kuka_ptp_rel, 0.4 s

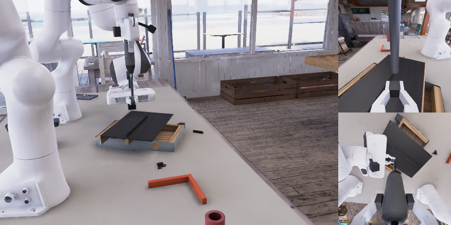R joints 25 -15 24 129 7 64 37, 362 8 359, 0 0 -100, 14 -99 0, 38. L joints 59 19 -31 154 119 87 13, 362 19 145, 0 -99 -10, -100 0 0, 0. Camera 260 -1189 486, 19 93 -31, 98 -21 -4

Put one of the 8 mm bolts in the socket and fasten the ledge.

R: PTP_REL {A1 -0.11, A2 -1.60, A3 -0.77, A4 1.28, A5 0.46, A6 0.30, A7 -1.19}
R: GRIP(0.0)
L: PTP_REL {A1 -0.41, A2 -0.83, A3 -0.74, A4 0.72, A5 -1.35, A6 -0.42, A7 -0.03}
L: GRIP(2.7)
